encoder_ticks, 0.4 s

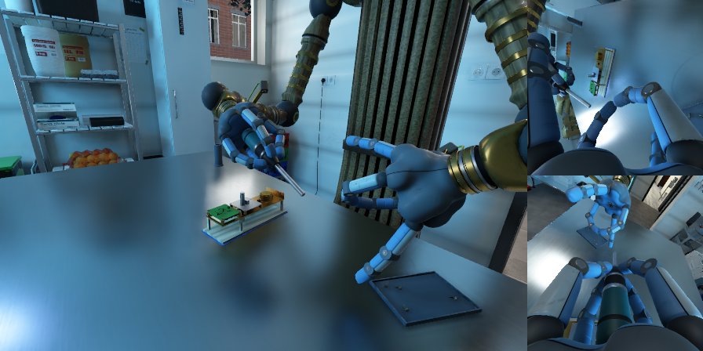R joints 25 16 -43 94 70 -80 43, 618 106 212, -1 89 -45, 94 -15 -32, 24, tips 0 -21 178, 21 0 178, -1 23 178, -23 -1 178. L joints 86 29 -80 91 85 -97 -24, 546 278 149, -1 -83 -55, -90 25 -36, 0, tips 0 9 163, 135 0 167, 0 -10 163, -134 0 167. Torso joints 474. Base. Camera 945 519 345, -57 -76 -32, -80 60 1
2336,2230,1555,3116,2847,1135,2542,24,0,-21,178,21,0,178,-1,23,178,-23,-1,178,3032,2376,1134,3084,3018,940,1775,0,0,9,163,135,0,167,0,-10,163,-134,0,167,474,0,0,2048

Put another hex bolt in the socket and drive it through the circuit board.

2332,2178,1588,3068,2973,1167,2556,9,2,7,160,-18,0,149,0,-16,150,16,0,149,2976,2383,1197,2976,3159,929,1831,0,0,7,162,135,0,166,0,-7,161,-134,0,166,473,0,0,2048
